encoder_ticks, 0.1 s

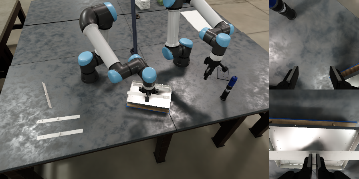R joints 22 19 95 100 76 43, 485 -38 161, -31 14 -94, -39 -92 0, 7. L joints -14 -10 117 106 90 -159, 481 384 230, 0 -1 -100, 57 -82 1, 60. Camera 1227 -321 1076, -65 16 -74, 24 97 0
2300,2259,3127,3184,2912,2540,7,1892,1930,3376,3257,3072,236,60

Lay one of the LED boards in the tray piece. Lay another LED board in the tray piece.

2302,2261,3126,3188,2901,2570,0,1892,1930,3376,3258,3072,236,60
